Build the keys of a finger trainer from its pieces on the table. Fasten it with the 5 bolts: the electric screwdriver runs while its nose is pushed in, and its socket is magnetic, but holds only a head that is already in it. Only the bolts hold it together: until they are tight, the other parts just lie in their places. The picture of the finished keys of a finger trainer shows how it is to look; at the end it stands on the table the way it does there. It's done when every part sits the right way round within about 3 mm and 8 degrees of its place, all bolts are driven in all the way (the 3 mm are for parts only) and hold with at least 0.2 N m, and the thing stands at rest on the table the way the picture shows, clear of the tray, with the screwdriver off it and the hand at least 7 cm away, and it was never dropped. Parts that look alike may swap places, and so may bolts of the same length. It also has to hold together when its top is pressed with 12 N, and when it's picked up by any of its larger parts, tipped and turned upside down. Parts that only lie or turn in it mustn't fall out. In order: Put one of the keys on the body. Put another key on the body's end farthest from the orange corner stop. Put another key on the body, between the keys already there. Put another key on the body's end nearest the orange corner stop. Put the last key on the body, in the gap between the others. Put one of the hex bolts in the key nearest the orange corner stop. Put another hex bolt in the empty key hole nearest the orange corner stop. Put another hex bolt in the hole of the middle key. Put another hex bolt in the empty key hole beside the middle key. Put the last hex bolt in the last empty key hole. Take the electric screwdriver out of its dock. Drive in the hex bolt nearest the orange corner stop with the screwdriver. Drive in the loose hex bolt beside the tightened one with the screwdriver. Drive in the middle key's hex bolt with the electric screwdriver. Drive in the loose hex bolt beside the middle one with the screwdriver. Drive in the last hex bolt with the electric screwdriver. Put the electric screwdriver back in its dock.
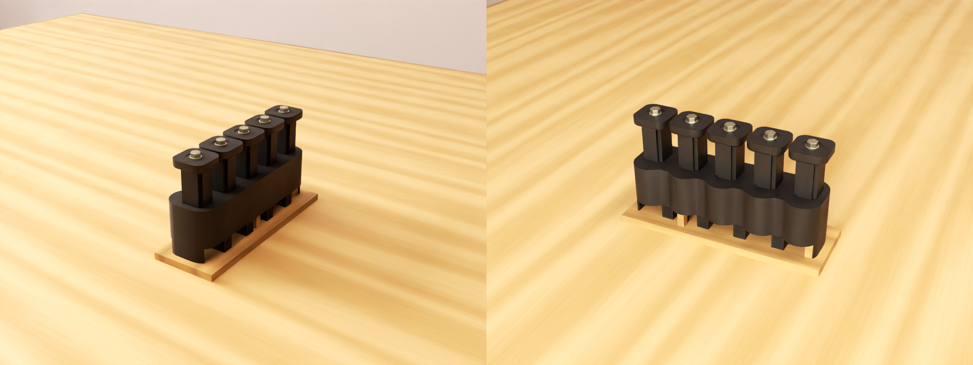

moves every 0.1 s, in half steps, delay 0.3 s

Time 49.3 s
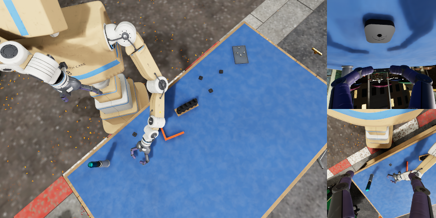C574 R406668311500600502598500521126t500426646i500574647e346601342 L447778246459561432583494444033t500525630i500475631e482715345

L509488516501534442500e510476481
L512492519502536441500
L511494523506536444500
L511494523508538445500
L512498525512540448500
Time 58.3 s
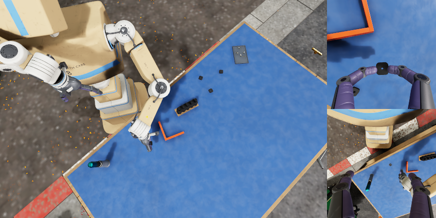C574 R406668311500600502598499521126t500426646i500574647e346601342 L469767271519596477518474405021t500521630i500483630e487690330

L546474557494426524500e559448545
L549476558496426523500e554448550
L548478556496428523500e548460556
L546482557497428525500
L546482557499426524500
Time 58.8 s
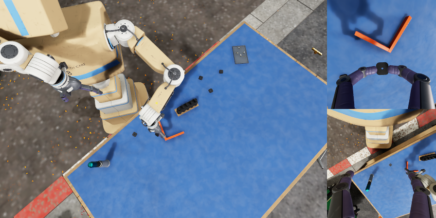C574 R406669311500600502598500521126t500426646i500574647e346601342 L482760286512597479583478448021t500521630i500483630e504678341

L543486554500428522500
L544486556500426522500
L546486555500426522500
L547488552500426522500
L546490551500426522500
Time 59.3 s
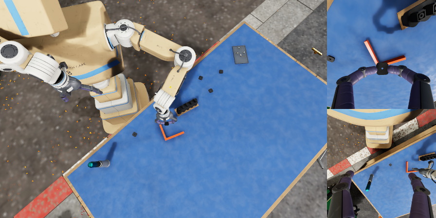C574 R406668311500600502598500521126t500426646i500574647e346601342 L493756300505598481600496507021t500521630i500483630e516672358

L541492548502428521500
L537496545504426522500
L534500542506426521500
L531502539506426519500
L530504538506426519500
